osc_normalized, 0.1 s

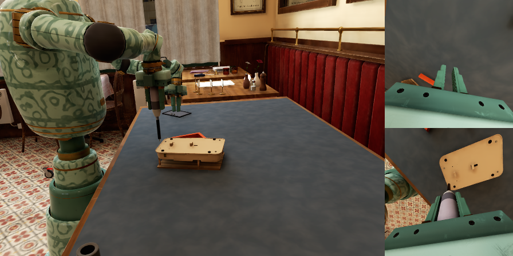R 373 -152 219, 0 2 -100, 94 -35 -1, 33. L 427 300 85, -3 -38 -93, 82 52 -24, 16. Base. Camera 474 -1170 465, 2 95 -31, 100 -4 -6

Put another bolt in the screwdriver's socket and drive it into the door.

[0.000, 0.000, 0.000, 0.000, 0.000, 0.000, 0.57, -0.012, 0.106, -0.012, 0.057, -0.066, -0.193, 0.70, 0.000, 0.000, 0.000]
